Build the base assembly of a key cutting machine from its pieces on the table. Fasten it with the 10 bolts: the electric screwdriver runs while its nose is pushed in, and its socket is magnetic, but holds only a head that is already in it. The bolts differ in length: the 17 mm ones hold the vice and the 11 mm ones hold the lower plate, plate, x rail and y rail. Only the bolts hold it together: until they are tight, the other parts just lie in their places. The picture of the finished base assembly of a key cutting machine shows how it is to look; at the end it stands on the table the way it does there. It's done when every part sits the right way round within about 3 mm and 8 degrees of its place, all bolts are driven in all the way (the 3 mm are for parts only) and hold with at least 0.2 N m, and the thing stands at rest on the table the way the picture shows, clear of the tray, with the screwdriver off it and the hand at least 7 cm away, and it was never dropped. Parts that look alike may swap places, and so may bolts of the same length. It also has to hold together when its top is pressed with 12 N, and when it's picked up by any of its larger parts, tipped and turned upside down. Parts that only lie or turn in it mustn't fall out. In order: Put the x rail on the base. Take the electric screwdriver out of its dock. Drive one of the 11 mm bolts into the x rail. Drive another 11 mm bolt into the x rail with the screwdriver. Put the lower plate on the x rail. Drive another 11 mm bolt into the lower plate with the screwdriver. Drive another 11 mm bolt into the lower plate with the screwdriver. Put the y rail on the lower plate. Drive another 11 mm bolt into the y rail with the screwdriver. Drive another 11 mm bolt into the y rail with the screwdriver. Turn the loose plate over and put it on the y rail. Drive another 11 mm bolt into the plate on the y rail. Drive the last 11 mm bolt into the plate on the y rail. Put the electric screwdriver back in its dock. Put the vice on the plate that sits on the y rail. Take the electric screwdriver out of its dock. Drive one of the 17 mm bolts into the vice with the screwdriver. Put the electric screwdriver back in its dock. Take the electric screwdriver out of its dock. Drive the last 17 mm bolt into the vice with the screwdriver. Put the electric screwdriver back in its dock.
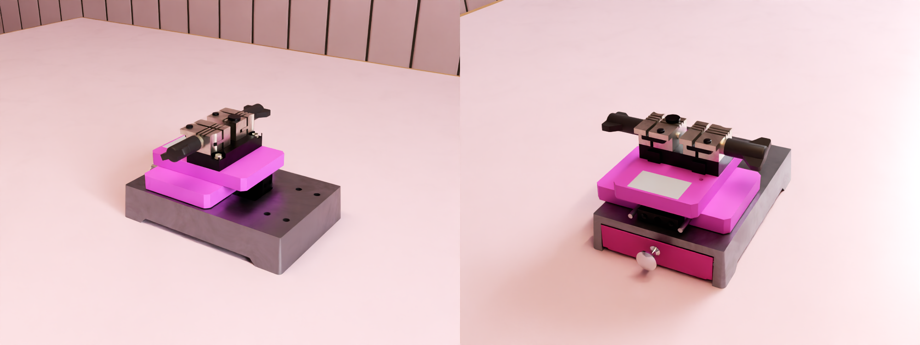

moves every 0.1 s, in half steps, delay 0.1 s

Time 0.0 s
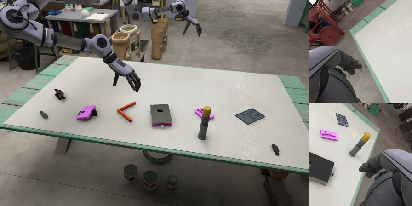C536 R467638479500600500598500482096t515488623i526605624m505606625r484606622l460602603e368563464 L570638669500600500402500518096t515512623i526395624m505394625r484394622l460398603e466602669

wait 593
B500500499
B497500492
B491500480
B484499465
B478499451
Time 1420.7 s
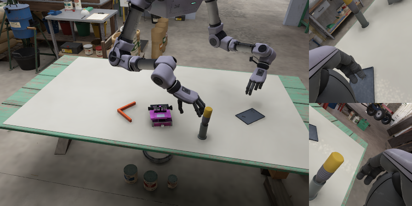C536 R543655452517599497597483482066t514506624i524587625m505587625r486588622l463587610e456619514 L647677534499600502559499581057t515489624i524417625m505417626r489460566l473462560e601624604

B514538478
B512533481
B510529484
B508524487
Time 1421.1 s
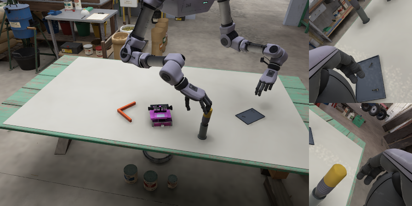C536 R551655457516599496596483476066t514506624i524587625m505587625r486588622l463587610e469619525 L660677532499600502564499577057t515489624i524417625m505417626r489460566l473462560e620624605

B507518490
B505513492
B503507495
hold
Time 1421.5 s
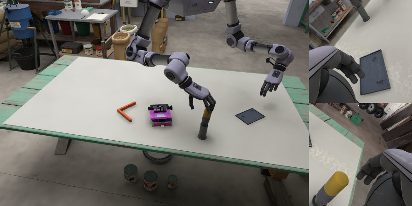C536 R555655458516599495595483473066t514506624i524587625m505587625r486588622l463587610e476619530 L666677531499600502566499575057t515489624i524417625m505417626r489460566l473462560e629624605

hold
hold
hold
hold
hold
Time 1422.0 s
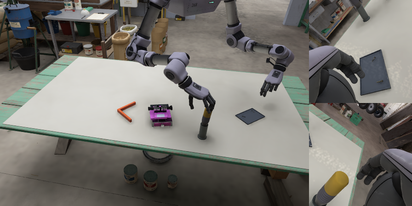C536 R555655458516599495595483473066t514506624i524587625m505587625r486588622l463587610e476619530 L665677531499600502566499575057t515489624i524417625m505417626r489460566l473462560e630624604

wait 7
R502500501498498500500
R505498503497494503500
R510498508494486508500
R518496514488478511500
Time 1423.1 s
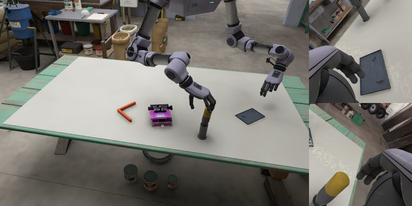C536 R555655459515599494596484477066t514506624i524587625m505587625r486588622l463587610e477620530 L665677531499600502566499575057t515489624i524417625m505417626r489460566l473462560e630624604

R525496521483470516500
R531496526480464521500
R533494525479462523500
R530494522483466522500
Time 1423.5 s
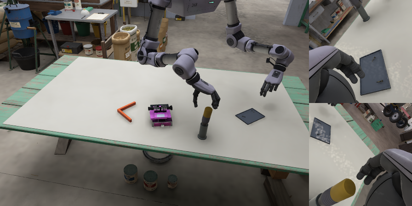C536 R560654463505598483600496502066t514506624i524587625m505587625r486588622l463587610e490625534 L665678531499600502566499575057t515489624i524417625m505417626r489460566l473462560e630624604

R522496517488472519500
R517498510491480514500
R510498506496490507500
R503500503499496502500
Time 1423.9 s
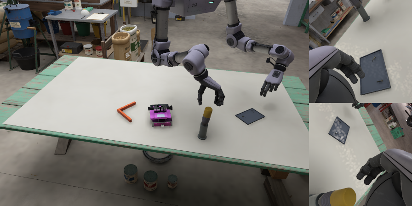C536 R565653466497597474598508520066t514506624i524587625m505587625r486588622l463588610e509628538 L666677531499600502566499575057t515489624i524417625m505417626r489460566l473462560e630624604

hold
hold
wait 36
R501504498500500502500
R503510497
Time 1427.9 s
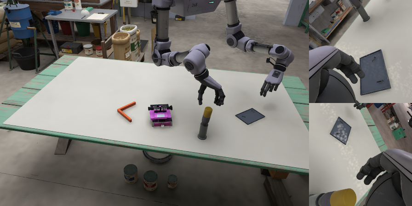C536 R565653466497597474598509520066t514506624i524587625m505587625r486588622l463587610e510628539 L665677531499600502566499575057t515489624i524417625m505417626r489460566l473462560e630624604

R507520494503500503500
R507530494505500505500
R505538495505500505500
R503544495
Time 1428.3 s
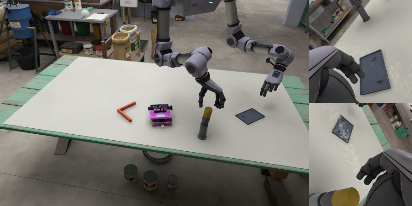C536 R566657465494597476597511521066t514506624i524587625m505587625r486588622l463588610e513628538 L665677531499600502566499575057t515489624i524417625m505417626r489460566l473462560e630624604

R501550498502500501500
R498552500
R499552502
R499548502
